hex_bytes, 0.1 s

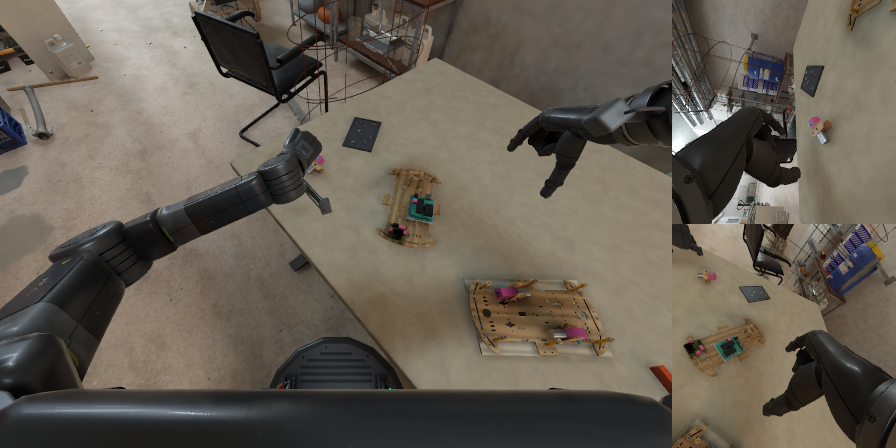R 330 330 320, 0 100 0, -17 0 98, 63, tips 15 -6 124, 15 100 125, 6 43 74, -10 40 66, -21 39 59. L -92 482 496, -35 75 56, -60 28 -75, 39, tips 15 -10 124, 15 -84 125, 6 -43 74, -10 -40 66, -21 -39 59. Base. Head 0 55. Camera 587, 0 85 53, 100 0 0

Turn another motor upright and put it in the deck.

80080080080080080057F80080080080080080080080080080080080080080080087B77E84C8327AA8368907FF7DC800800818800800800800800800800800800800800800800800800
